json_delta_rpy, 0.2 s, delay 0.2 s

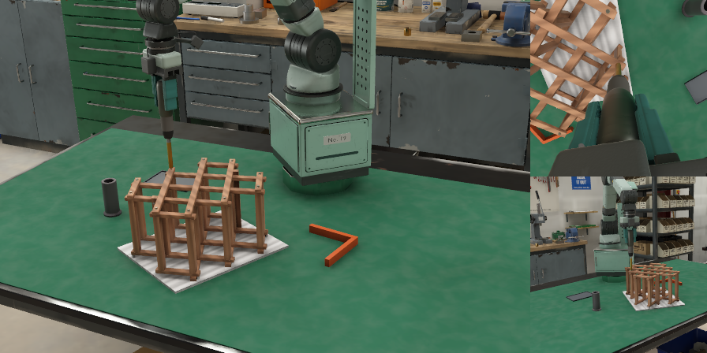R 441 161 341, 1 0 -100, 34 -94 0, 34. Camera 739 1894 896, -27 -88 -40, -95 31 -3

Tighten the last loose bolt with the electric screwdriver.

{"arm": {"grip": 0.00}}
